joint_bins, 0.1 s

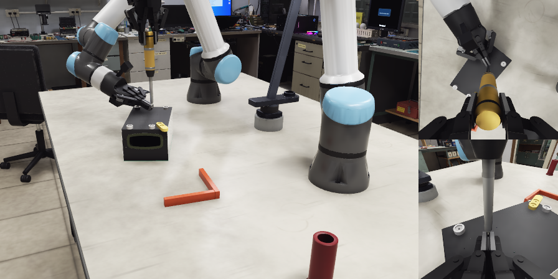R joints 6 24 107 78 39 29, 426 -58 120, -60 71 -38, 76 65 0, 2. L joints 39 10 82 92 90 -37, 411 -40 329, 0 0 -100, -97 -24 0, 30. Camera 755 1112 471, -40 -84 -36, -91 42 1

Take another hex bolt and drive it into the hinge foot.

128 128 128 128 128 128 1 128 128 128 128 128 147 1
